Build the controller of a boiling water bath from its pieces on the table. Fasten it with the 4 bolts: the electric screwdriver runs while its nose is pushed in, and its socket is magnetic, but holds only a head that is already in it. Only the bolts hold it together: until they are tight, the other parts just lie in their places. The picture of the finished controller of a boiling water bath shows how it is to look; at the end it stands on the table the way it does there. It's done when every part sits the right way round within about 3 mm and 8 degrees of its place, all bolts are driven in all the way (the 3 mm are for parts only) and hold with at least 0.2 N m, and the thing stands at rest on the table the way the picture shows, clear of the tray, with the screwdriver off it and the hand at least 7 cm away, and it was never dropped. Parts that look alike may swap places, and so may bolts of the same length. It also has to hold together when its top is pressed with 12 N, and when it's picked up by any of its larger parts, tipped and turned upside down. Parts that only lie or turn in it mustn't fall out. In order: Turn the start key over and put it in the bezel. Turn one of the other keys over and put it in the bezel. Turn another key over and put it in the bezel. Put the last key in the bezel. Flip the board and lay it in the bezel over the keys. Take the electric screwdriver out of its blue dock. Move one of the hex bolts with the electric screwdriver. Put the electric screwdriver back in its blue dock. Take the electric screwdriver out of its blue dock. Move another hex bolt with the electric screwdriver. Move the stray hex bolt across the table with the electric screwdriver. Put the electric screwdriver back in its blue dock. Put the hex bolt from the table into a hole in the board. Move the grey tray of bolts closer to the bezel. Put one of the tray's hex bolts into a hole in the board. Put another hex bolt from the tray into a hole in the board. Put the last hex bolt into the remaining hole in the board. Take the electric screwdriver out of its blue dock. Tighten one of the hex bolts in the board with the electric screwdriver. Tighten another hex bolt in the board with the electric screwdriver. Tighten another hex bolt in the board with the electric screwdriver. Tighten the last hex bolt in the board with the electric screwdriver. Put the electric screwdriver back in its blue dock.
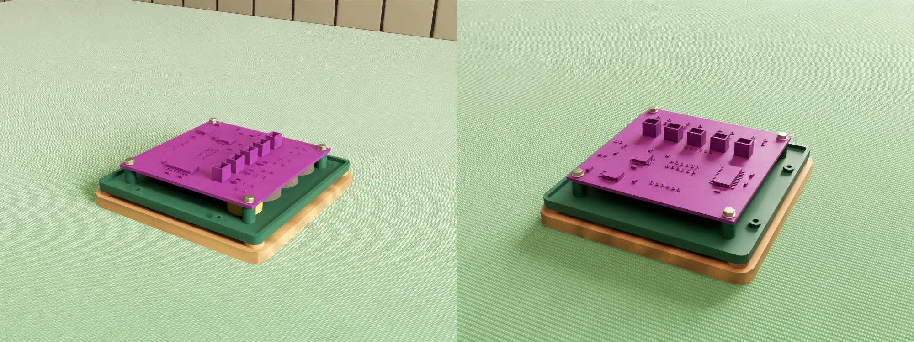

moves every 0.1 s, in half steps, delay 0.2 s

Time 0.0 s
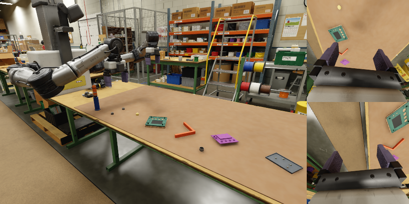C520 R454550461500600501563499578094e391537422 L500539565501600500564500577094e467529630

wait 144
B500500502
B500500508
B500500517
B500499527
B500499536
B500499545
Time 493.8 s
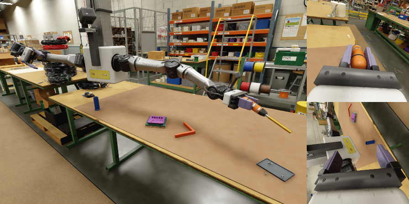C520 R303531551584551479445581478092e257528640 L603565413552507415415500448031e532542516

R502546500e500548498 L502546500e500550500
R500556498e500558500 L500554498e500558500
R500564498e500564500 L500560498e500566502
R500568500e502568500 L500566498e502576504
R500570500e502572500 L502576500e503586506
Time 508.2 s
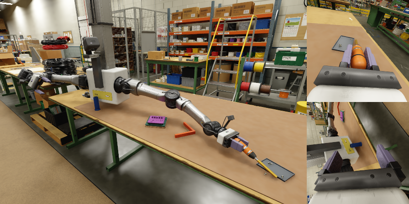C520 R303576551584551479445581478092e256574640 L603616414554507416416501446031e531592516

L502510500
L506508501502498502500
L511506505504496501500
L517504508
L521504507504492501500
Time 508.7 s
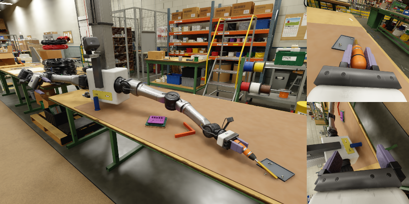C520 R303576551584551479445581478092e256574640 L603617414555505416416500445031e530595516

L521504505504484501500
L520504501504478500500
L520504501506476499500
L518504502506472499500
L519504504504472501500
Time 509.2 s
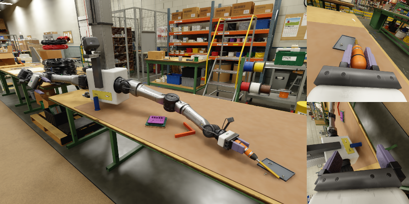C520 R302576551584551478445581478092e256574640 L604617413562505422422499438031e528597513

L515506506504472500500
L509506509504476500500
L509504511504482500500
hold
L512504513506490499500
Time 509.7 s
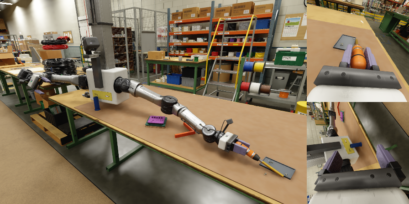C520 R302576551584551479445581478092e256574640 L605618412572506431431499427031e525598509

L511504511
hold
L509502509
hold
hold
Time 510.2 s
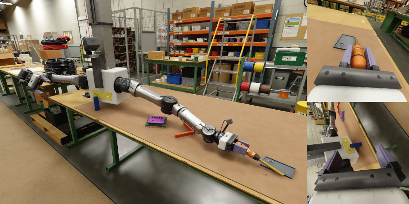C520 R303576551584551479445581478092e256574640 L605618412573506432432499427031e525598509

hold
hold
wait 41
L509502509504490500500
L510502513504480500500
L508502519504468500500
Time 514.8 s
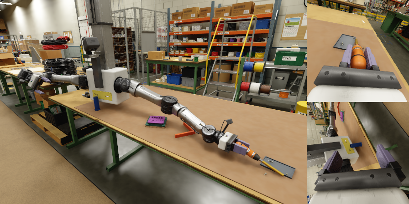C520 R303576551584551479445581478092e256574640 L605618412573506432432499427031e525598509

L509502525504464500500
L514502531504464500500
L516502528506470499500
hold
hold
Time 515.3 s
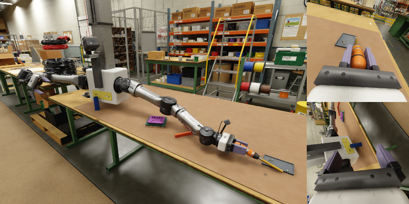C520 R303576551584551479445581478092e256574639 L606618416587506450450500413031e522600506

hold
hold
hold
hold
hold
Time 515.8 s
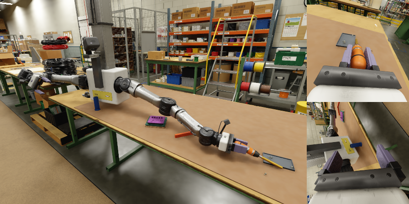C520 R303576551584551479445581478092e256574640 L606618416587506451451500413031e522600506

hold
hold
hold
hold
L500500504
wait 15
L501502510502490502500
L500504516502482502500
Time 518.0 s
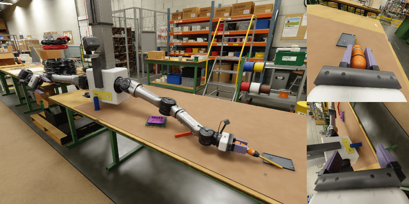C520 R303576551584551479445581478092e256574640 L606618416587506451451500413031e522600506

L507504525502480502500
L521502536504480501500
L527502541506482501500
L527502541506480501500
L520502534
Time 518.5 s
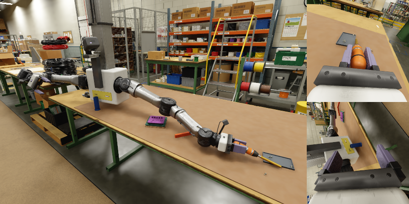C520 R302576550584551478445581478092e256574640 L606618417589505455455498411031e523600507

hold
hold
L506502515506488501500
hold
hold
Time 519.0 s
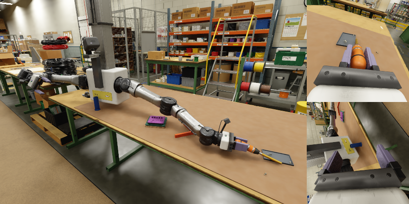C520 R303576551584551478445581478092e256574640 L609618421591505459459498409031e523600507

hold
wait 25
L506502519504486501500
L509502527504482501500
L516502534506480501500
L521502540506480501500
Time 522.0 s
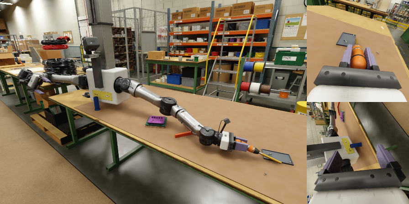C520 R303576550584551478445581478092e256574640 L610618422592505461461498408031e523600507

L524502543506478501500
L522502544506478501500
L519500540506480501500
L516502534506482501500
L512502529
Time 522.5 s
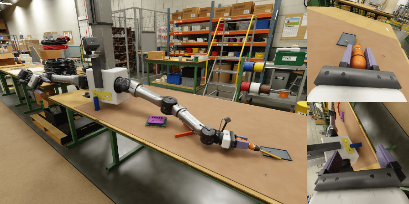C520 R303576550584550478445581478092e256574640 L613618426594505466466498406032e525599509

hold
hold
hold
L504500516504488503500
hold
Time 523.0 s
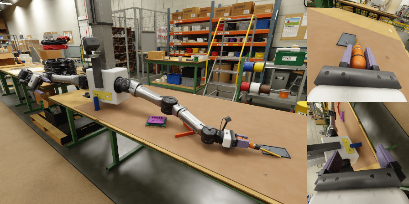C520 R303576551584550478445581478092e256574640 L614618428595505469469499405032e525599509

hold
hold
hold
hold
L502502514
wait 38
L502502516504490501500
L502502520504486501500
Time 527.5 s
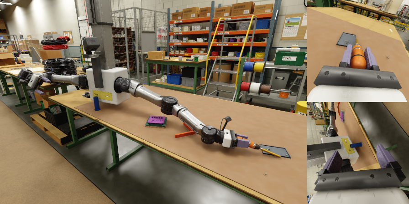C520 R303576551584550478445581478092e256574640 L614618428595506469469499405032e525599509

L503502528504480501500
L508500533504478501500
L515500538504480501500
L520500544504478501500
L518500546506476501500
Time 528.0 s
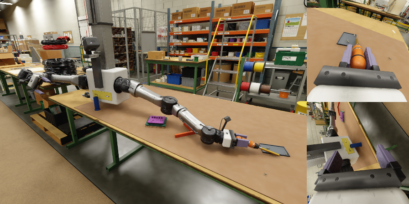C520 R303576550584551478445581478092e256574640 L615619431596506474474498403032e525599509

L514500545506476501500
L510500533
L504500516502492502500
L501500508
hold
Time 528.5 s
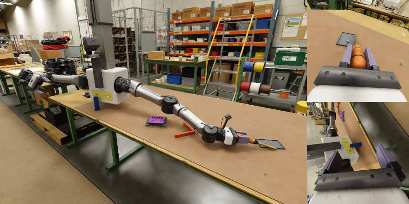C520 R303576551584550479445581478092e256574640 L618618437598506484484500401031e526599510

hold
hold
hold
hold
hold
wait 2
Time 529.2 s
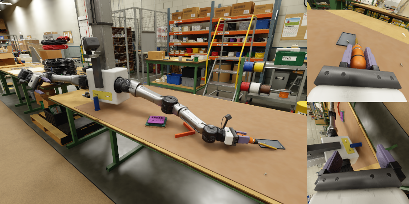C520 R303576551584550479445581478092e256574640 L618618437598506484484500401031e525599510

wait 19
L500502514502488502500
L499502524502482502500
L502502534502480502500
L509502543504480501500
L514502551504478501500
L513500553506474501500
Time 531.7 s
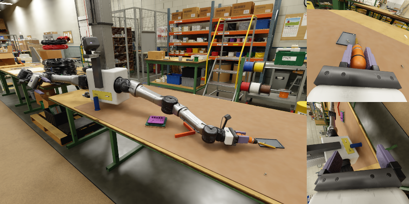C520 R303576550584550478445581478092e256574640 L618619439599506488488498401031e526599511

L510500547506476503500
L505502528502486502500
hold
hold
L499500512
